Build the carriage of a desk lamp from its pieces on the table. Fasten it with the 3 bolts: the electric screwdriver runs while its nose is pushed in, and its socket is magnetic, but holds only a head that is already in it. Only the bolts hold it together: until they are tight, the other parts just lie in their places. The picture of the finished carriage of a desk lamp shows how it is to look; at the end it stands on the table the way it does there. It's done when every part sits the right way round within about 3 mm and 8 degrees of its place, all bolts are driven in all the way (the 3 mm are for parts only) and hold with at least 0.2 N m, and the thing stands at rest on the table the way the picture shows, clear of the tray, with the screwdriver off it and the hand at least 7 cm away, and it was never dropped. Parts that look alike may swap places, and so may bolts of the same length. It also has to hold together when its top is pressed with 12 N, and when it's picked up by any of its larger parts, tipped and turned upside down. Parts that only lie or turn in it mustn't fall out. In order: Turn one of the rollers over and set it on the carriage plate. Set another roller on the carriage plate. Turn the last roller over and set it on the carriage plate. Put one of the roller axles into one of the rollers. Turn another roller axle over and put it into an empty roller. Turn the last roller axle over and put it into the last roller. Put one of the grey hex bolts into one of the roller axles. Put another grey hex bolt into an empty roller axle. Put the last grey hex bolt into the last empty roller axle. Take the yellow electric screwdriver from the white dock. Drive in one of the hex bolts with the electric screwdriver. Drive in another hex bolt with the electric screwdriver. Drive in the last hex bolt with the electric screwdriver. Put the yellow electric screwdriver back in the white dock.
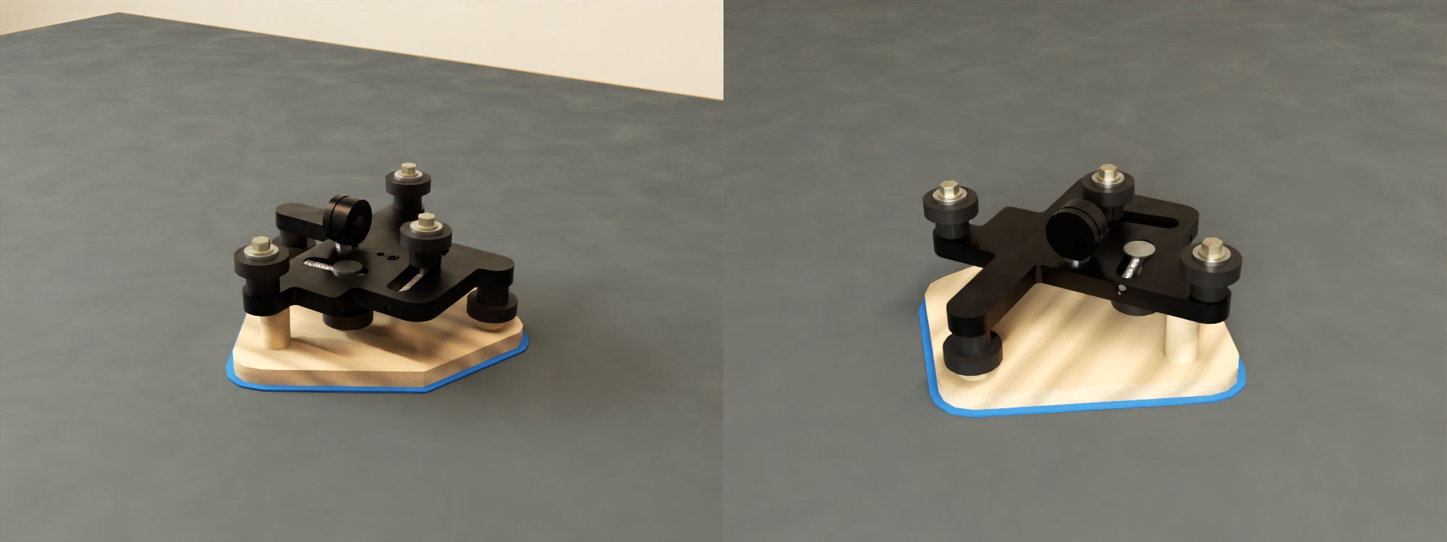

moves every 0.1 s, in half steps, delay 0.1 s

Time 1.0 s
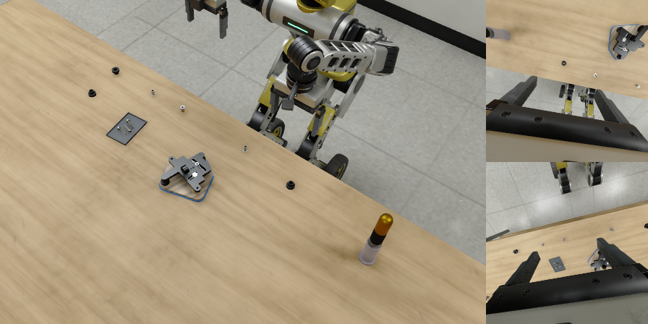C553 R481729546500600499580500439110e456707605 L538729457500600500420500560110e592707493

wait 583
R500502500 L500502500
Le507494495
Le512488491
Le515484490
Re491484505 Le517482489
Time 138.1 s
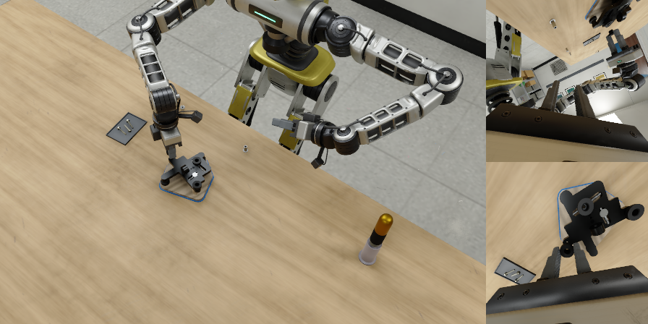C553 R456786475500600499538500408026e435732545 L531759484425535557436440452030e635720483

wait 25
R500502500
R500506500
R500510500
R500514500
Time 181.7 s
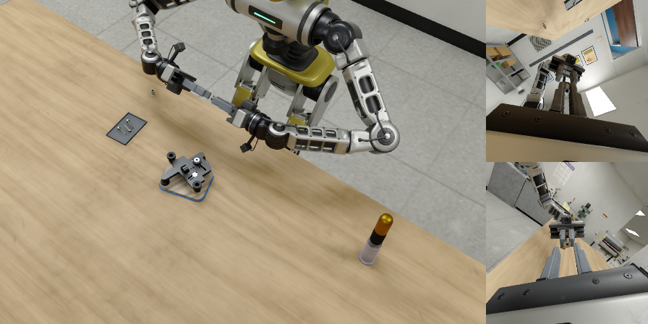C553 R483758507579500439461423450027e424757610 L487758503420500560454436439010e603760471

R520500484
R513500489
R509500495
hold
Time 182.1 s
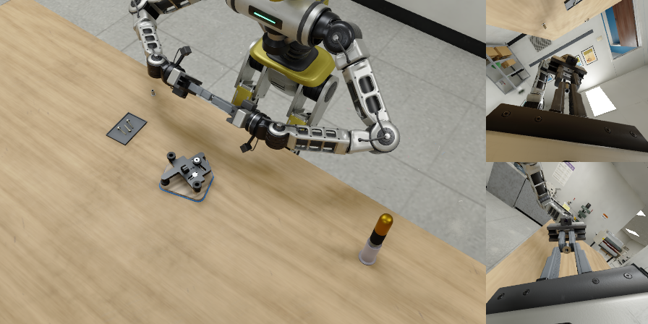C553 R486758503579500439461423450027e424759607 L487758503420500560454436439010e603760471

R502500499
R500500500500500500483
hold
hold
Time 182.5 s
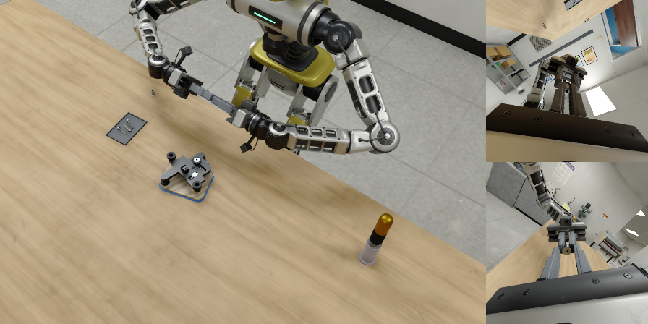C553 R487758503579500439461423449016e424759607 L487758503420500560454436439010e603761471

hold
hold
R500500500500500500494
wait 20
L500500500500500500515
L500500500500500500514
hold
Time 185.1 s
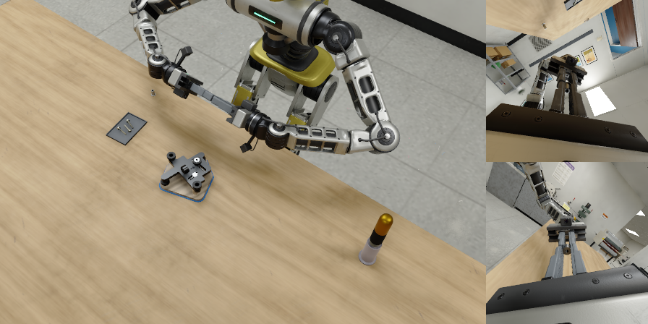C553 R487758503579500439461423450016e424759607 L487758503420500560454436439025e603760471

hold
L502500499
L509500495
R499500498 L518500487499500498500
R499502498 L531500480499500496500
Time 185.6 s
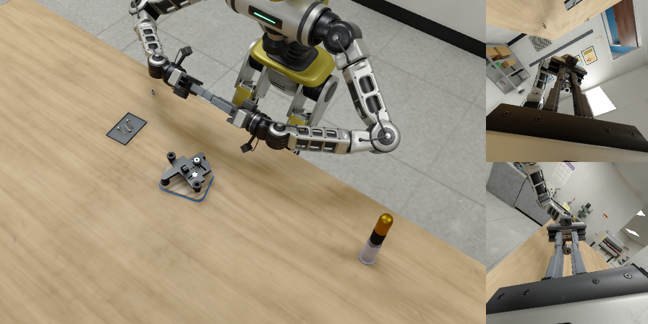C553 R487758503579500439461423450016e424759607 L489758502420501560453436439024e605760472

R496504495504500505500 L548502473496500495500
R492508490509502512500 L565502467493500492500
R485512482514504520500 L578502464491500486500
R478518476522506530500 L587502463487500483500
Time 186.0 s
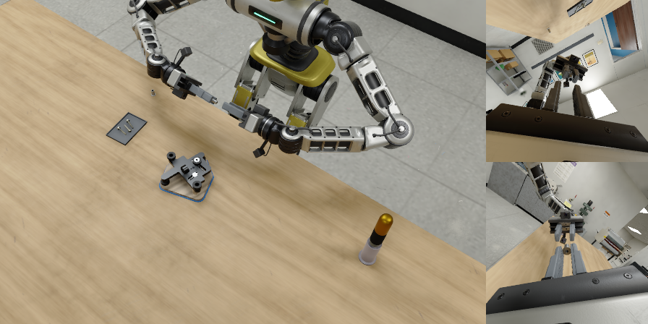C553 R486759502579507439465423446016e421754604 L500758496420507560450436441024e617750474

R471522468527508537500 L591502464487500482500
R466526466529508543500e468414450 L593504463486502480500
R463528465530508546500 L587504465487502482500
R458526462531508548500 L576502469487500483500
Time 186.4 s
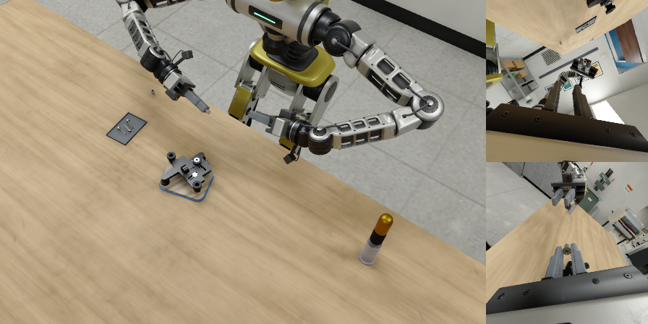C553 R479764495569540439484427433016e415738594 L519759488423524558441438448024e631729478

R458524462529508549500 L560502477489500487500
R457524465529508549500 L539502485493500492500
R457524465529508549500 L522502492
R457522465527506550500 L509500496499500498500
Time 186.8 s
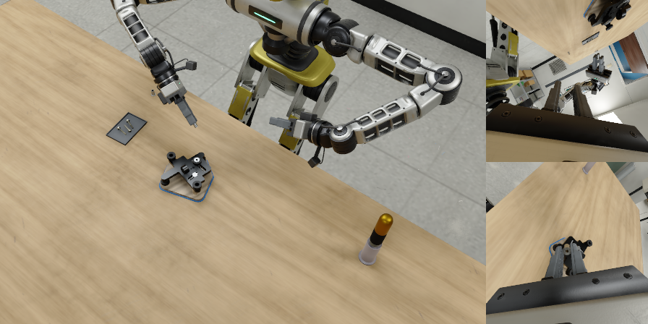C553 R470770487545573449503441419016e415725578 L530759484425534556437440452024e634716482

R457520465527506550500
R458520467527504548500 L500500500
R461520470523502545500
R467524476519502540500e535470435
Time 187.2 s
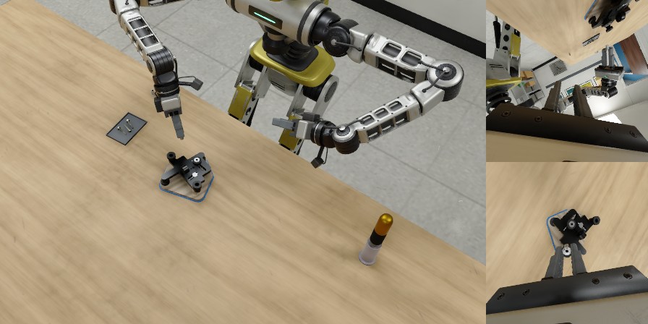C553 R461774480513593464518462409016e421717561 L531759484425535556436440452024e634716482

R474528482516502530500
R482528487510500520500
R491526493504500511500
R497520499501500504500
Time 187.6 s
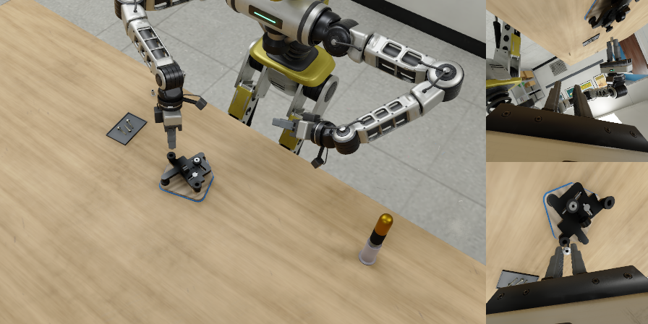C553 R456780476494596474523476406016e426715553 L531759484425535556436440452024e634716482

R500514500
hold
hold
hold
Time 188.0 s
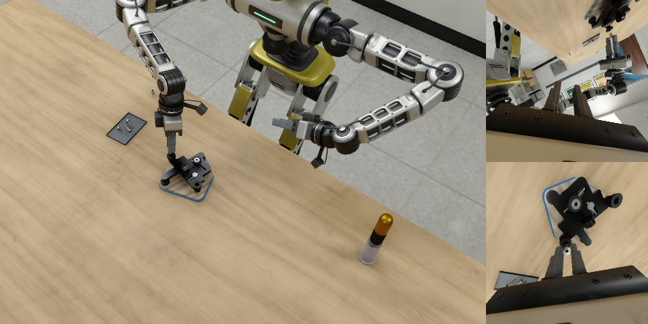C553 R456782476493596474523476406016e426716553 L531759484425535556436440452024e634716482

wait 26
R499504498
R499508496
R497510497501500502500
R497510499
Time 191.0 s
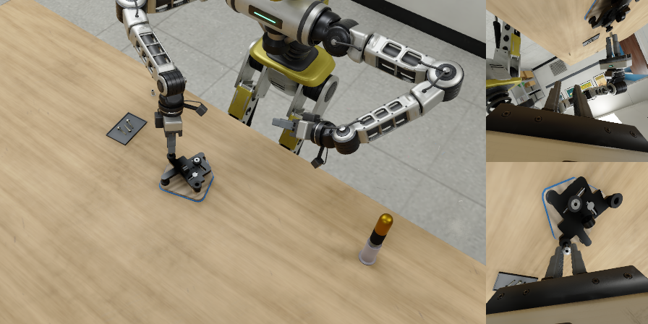C553 R456783475493596474523476406016e427717553 L531759484425535556436440452024e634716482

R500508500
R500506500
R501506502
R501504504
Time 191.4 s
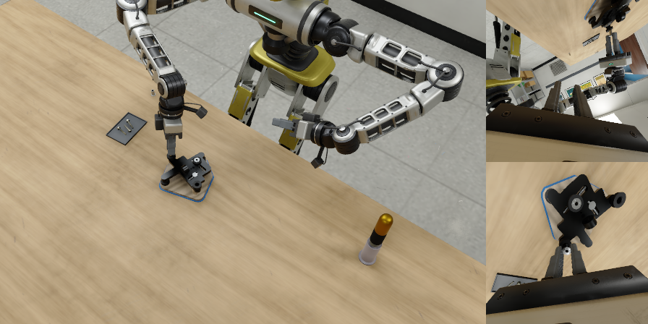C553 R455785475492596474524477406016e427718552 L531759484425535556436440452024e634716482

R501502504502500499500
R501502504506500498500
R500504500511500496500
R499506498519500495500
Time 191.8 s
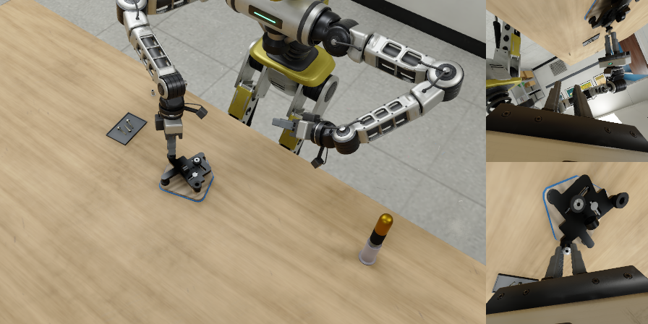C553 R456786476493597477523479405016e428718551 L531759484425535556436440452024e634716482

R498504494523500493500
R498504494523500493500
R499504496521500494500
R501506497516500496500
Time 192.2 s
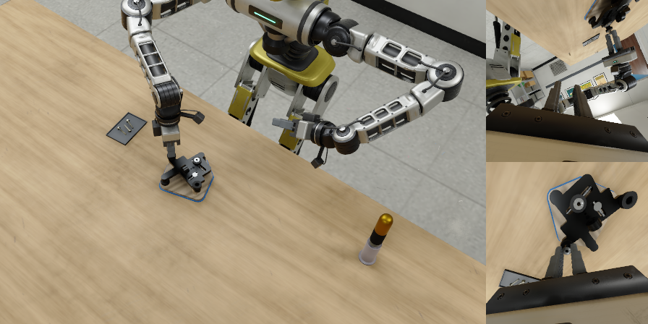C553 R455787475498600493523494403016e433720545 L531759484425535556436440452024e634716482

R502506499508500499500
R500506500
R498506501
hold
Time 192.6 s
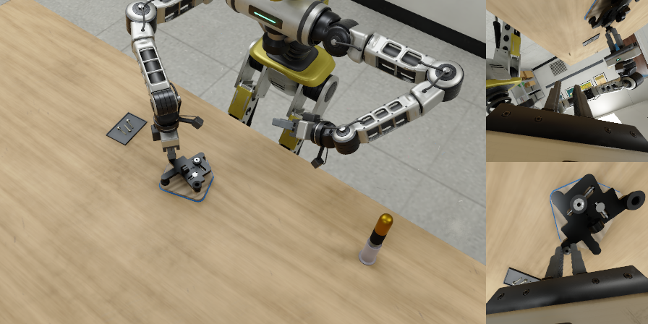C553 R456788475499600499523499403016e434721543 L531759484425535556436440452024e634716482

hold
R500500500
hold
hold
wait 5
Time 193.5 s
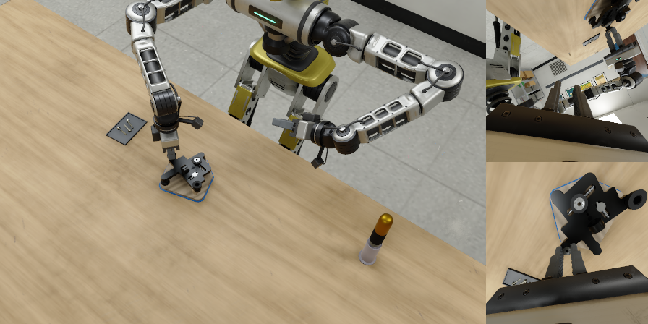C553 R455789475499600499523499403016e434721544 L531759484425535556436440452024e634716482

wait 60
R500500500500500500515
R500500500500500500510
hold
hold
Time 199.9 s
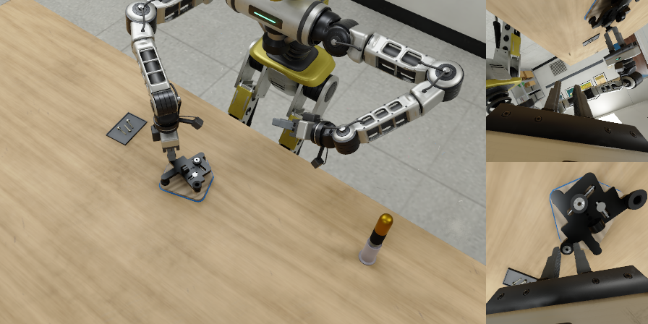C553 R455789475499600499523499403026e434721544 L531759484425535556436440452024e634716482

hold
R500498500
R500494500
R500482500
R498470501500500500503
R495464510
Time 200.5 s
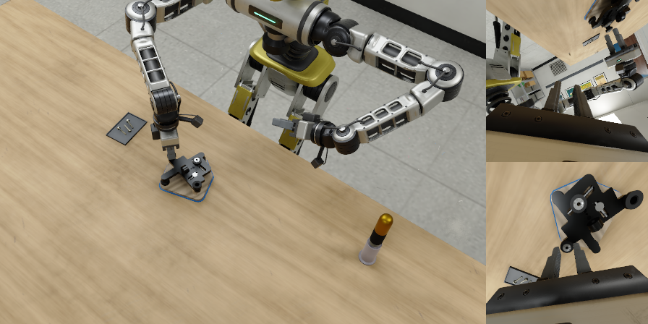C553 R455784475499600499522499403029e434719544 L531759484425535556436440452024e634716482

R493464526502502499500
R485472546500504500500
R480482565500504500500
R475494582500504500500
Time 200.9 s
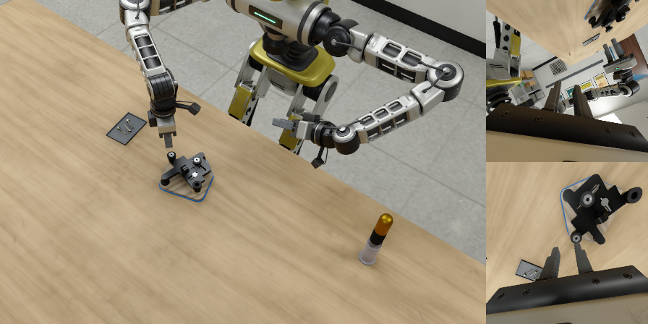C553 R452779484499600499520499402029e427715552 L531759484425535556436440452024e634716482

R473504593502506499500
R471510599502508499500e456494587
R471512599502508499500
R472512600502506499500
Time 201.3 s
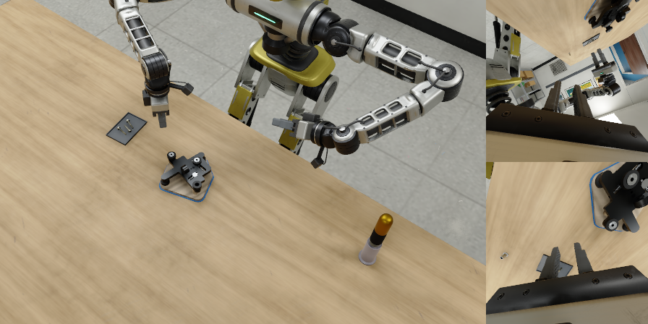C553 R446780505499600499515499401029e418714571 L531759484425535556436440452024e634716482

R470512603502506499500
R470512603500506500500
R470512601500506500500
R469512599502506499500
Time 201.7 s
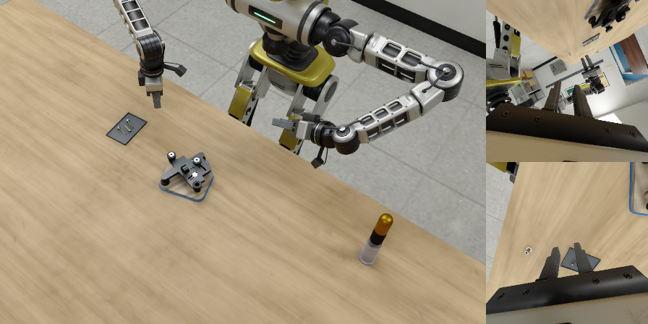C553 R440783527499600498511498401029e413716594 L531759484425535556436440452024e634716482

R470510597502508499500
R474514589
R476520579502504499500
R482526560502504499500
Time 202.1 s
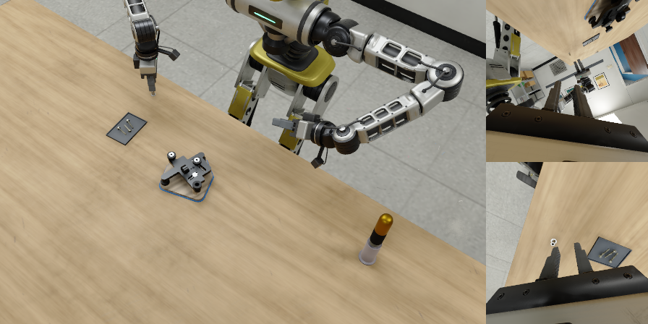C553 R434786546499600499507499400029e416719615 L531759484425535556436440452024e634716482

R487528539
R494524519500502500500
R498520505
R498512501
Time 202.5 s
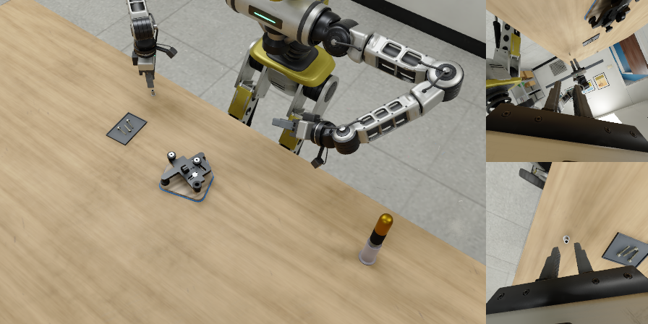C553 R432791551499600499505499400029e417721621 L531759484425535556436440452024e634716482

hold
R500500500
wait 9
R500502500500500500492
R500506500
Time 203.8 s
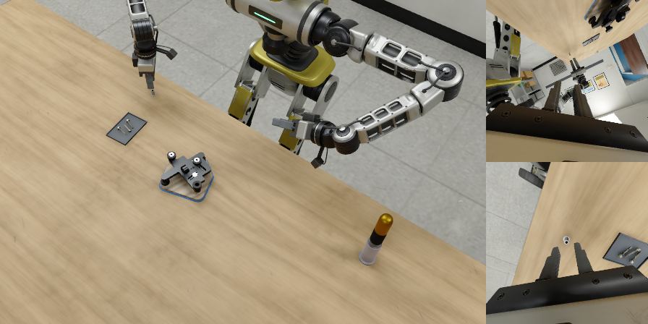C553 R432792551499600499505499400020e417721621 L531759484425535556436440452024e634716482

R501514502
R501522502
R501526502
R500528500
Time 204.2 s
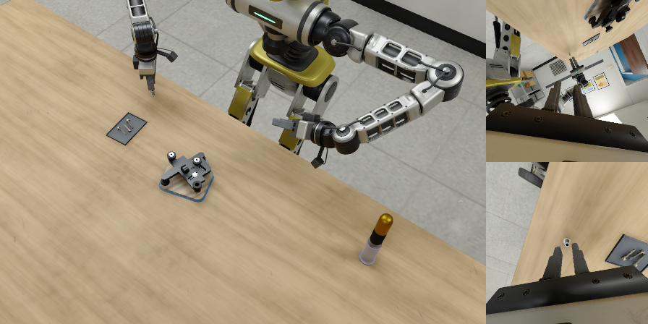C553 R432797552499600499505499400021e417722620 L531759484425535556436440452024e634716482

R500528500e496500489
R500524500
R499518498
R500514500
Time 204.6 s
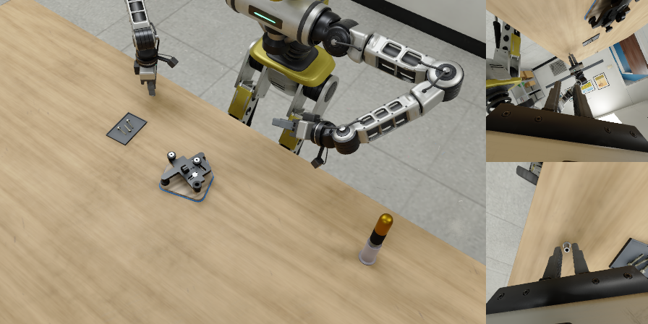C553 R432802551499600499505499400021e416722618 L531759484425535556436440452024e634716482

R500508500
hold
hold
R500498500500500500480
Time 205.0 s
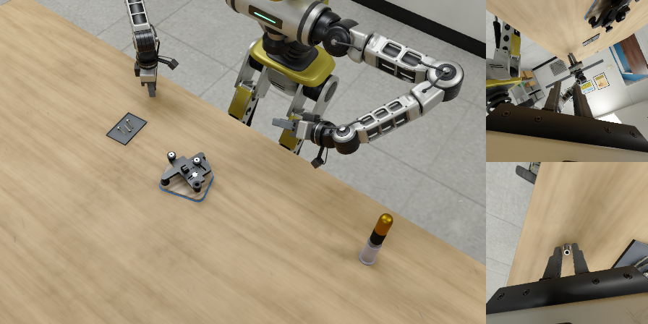C553 R432802551499600499505499400021e416723618 L531759484425535556436440452024e634716482

hold
R500500500
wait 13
R500496500 L494500502501500502500
R500490500 L485500506501502504508
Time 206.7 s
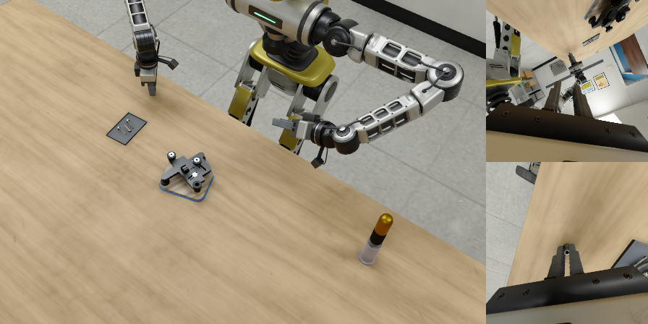C553 R432802551499600499505499400010e416723618 L531759484425535556436440452024e634716482

R502478499 L470500511501502508500
R503468497499500498500 L455500517503502514500
R513460489495500491500 L438498523505502519500
R526454477489500483500 L422496525505502524500
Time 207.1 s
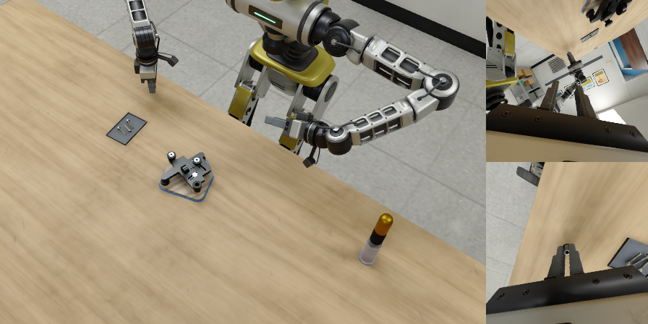C553 R433796550502600497505497400010e417721620 L521759488423526558442435451032e631729478

R540454464482500475500 L412496529504502526500e446602475
R556458449474500465500 L409496532504502526500
R565460441467500459500 L418496533505500524500
R570460437466500455500 L433498527506500521500
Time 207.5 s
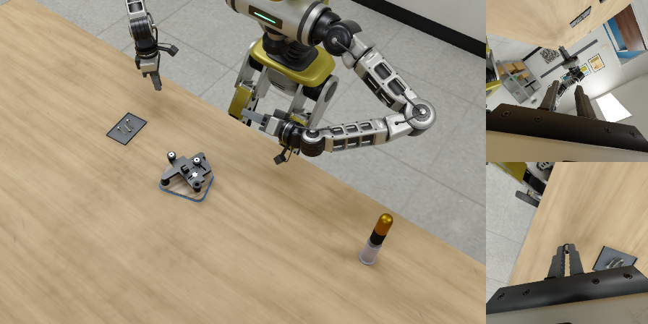C553 R443787542521596483503482402010e417721621 L505758493421510560453427450032e618750474

R572460436465500453500 L451498518504500516500
R572460436465500453500 L467500510502500510500
R570458437463502454500e495506487 L483500506
R570458437463502454500 L494500502499498503500
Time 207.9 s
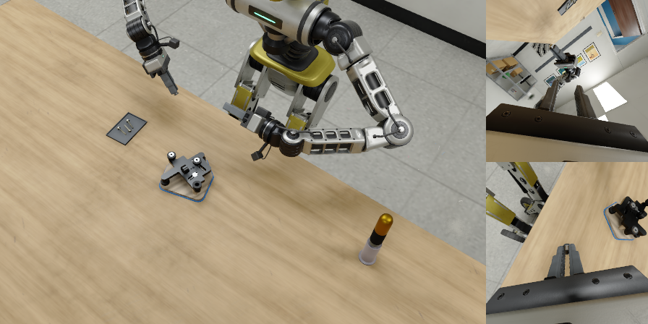C553 R460777527554573459492456411010e417722619 L495758497420501561460424449032e610758474

R570456437465500453500
R569456440465500453500 L500502500500500500500
R567454440463500454500
R565454441463500454500
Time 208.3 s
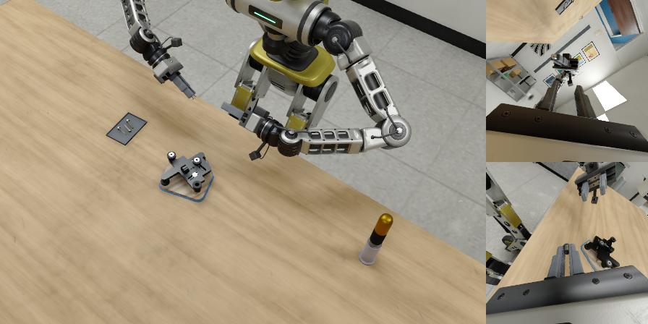C553 R473769516572544446477442422010e415729612 L495758497420500560461424449032e610758474

R559458446469502456500
R549464454473502463500
R537472467479502474500
R525482480485500482500
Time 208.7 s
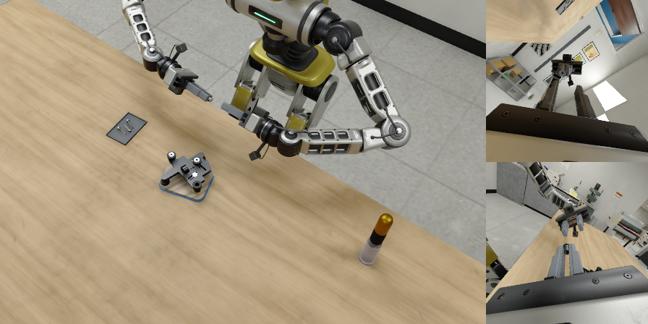C553 R485760505579509440458436436010e417743604 L495758497420501560461424449032e611758474

R513490489492500490500
hold
R500500500499500498500
hold
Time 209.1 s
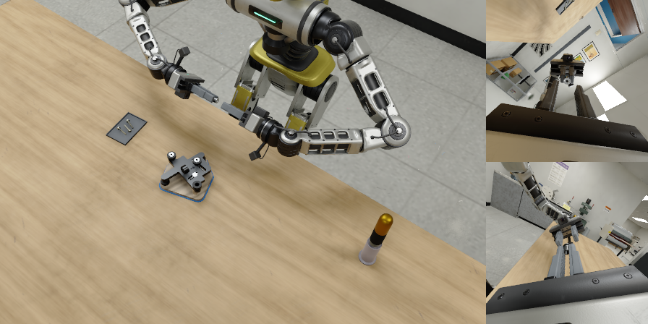C553 R487758503580500440454435439010e418747603 L495758497420501560461424449032e611758474

hold
hold
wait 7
L500500500500500500495
L497500503
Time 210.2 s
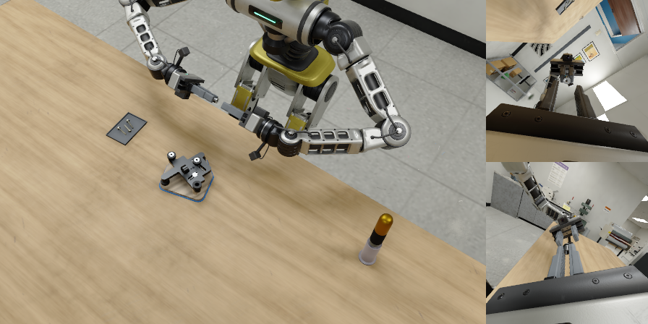C553 R487758503580500440454435439010e418747603 L495758497420501560461424449032e611758474

L490500508
L482500513
L475500518
L475500520
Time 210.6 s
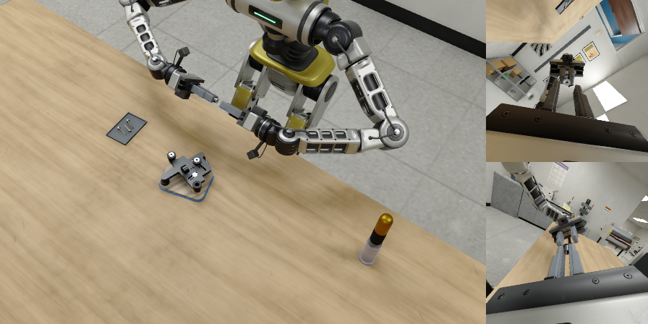C553 R487758503580500440454435439010e418747603 L492758499420500560461424449027e607760473

L477500517
L483500513
L490500508
L495500504
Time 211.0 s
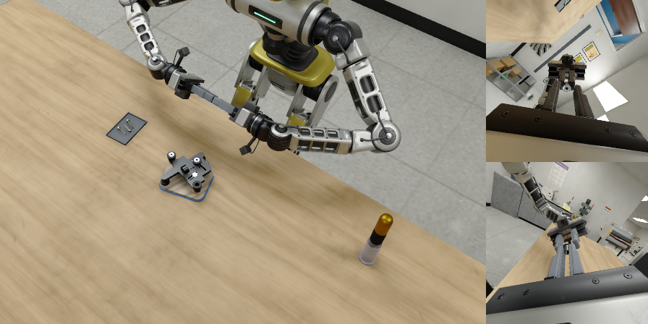C553 R487758503580500440454435439010e418747603 L488758503420500560461423449027e604762473

hold
hold
L500500500500500500482
hold
